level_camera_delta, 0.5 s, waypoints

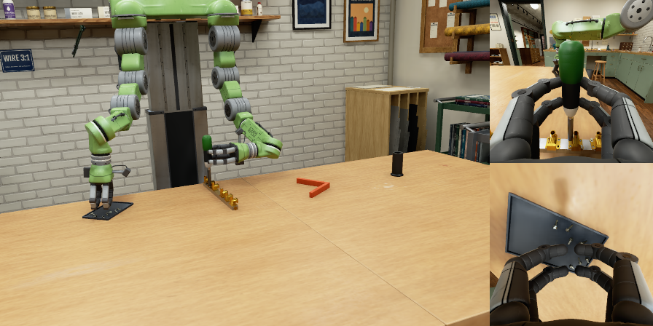R -481 460 1295, -10 100 -2, 14 0 -99, 8, tips 18 -12 131, 18 12 131, -18 12 131, -18 -12 131. L -146 350 1500, -91 -2 -40, -41 1 91, 22, tips 19 18 145, 18 -20 145, -18 -19 145, -18 18 145. Base. Camera 1242, -1 25 97, 100 5 0

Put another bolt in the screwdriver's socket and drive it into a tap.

R500500500500500500501t500499500i500501500m500500500r500500500 L499505501500500500485t500469483i499544471m499543474r499456470 B500500500
